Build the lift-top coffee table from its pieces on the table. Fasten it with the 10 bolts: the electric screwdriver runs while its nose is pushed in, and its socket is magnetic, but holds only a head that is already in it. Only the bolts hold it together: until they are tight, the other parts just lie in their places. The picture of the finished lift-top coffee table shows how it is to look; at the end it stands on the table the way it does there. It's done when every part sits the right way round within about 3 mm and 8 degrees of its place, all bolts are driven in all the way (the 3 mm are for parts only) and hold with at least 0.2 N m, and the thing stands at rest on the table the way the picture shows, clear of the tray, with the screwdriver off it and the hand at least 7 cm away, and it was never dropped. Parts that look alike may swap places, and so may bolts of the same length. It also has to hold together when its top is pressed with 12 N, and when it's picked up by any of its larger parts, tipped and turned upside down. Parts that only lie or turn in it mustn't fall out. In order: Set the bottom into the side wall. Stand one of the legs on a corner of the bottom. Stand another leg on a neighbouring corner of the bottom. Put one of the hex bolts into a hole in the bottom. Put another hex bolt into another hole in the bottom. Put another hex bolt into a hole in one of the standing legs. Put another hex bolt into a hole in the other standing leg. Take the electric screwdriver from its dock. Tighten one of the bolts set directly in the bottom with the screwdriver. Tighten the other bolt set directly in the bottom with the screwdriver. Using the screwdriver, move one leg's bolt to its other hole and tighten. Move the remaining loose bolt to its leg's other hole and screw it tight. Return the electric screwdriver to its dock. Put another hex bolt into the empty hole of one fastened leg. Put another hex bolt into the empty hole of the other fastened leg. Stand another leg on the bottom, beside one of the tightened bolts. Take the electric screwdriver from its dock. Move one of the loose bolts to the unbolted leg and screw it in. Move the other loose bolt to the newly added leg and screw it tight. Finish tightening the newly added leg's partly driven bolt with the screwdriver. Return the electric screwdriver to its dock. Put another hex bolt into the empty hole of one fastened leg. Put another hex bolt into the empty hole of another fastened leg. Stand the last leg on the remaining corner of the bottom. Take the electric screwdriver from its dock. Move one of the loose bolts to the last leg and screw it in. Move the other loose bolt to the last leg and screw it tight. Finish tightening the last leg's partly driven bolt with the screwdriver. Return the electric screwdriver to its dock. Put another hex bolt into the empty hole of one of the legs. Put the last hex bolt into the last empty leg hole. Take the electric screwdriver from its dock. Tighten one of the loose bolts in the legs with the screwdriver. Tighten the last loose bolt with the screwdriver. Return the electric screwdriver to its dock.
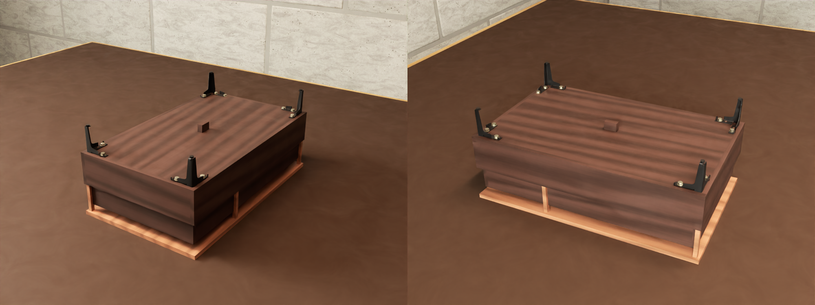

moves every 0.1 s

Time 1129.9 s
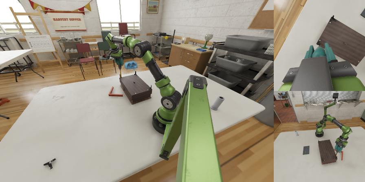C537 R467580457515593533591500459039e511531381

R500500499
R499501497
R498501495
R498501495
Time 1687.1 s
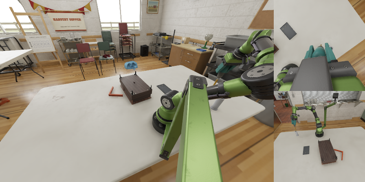C537 R643567388510589545599495487039e589533303

R538517478494506504500
R531515481495505504500
R525512484496504503500
R516507490
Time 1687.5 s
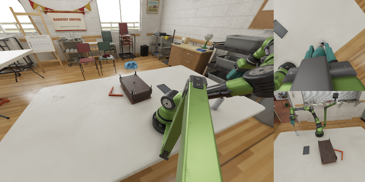C537 R657574380508593537598500479039e595535307

R507502496499501501500
R501500499
hold
hold
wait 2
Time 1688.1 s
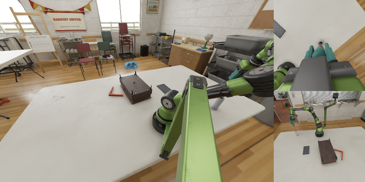C537 R659575379507593536598501479039e596535308

hold
R500501501
R500508504
R501516506
R501522504
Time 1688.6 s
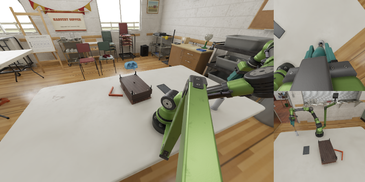C537 R659577380507593536598501479039e597536307

R500525501
R499527500
R500527500
R500526499
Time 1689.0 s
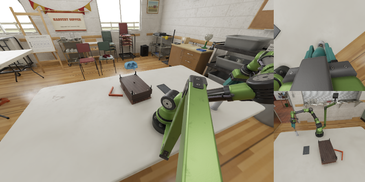C537 R659589380507593536598501479039e599540305

R500525500
R500526499
R499524500
R499518500
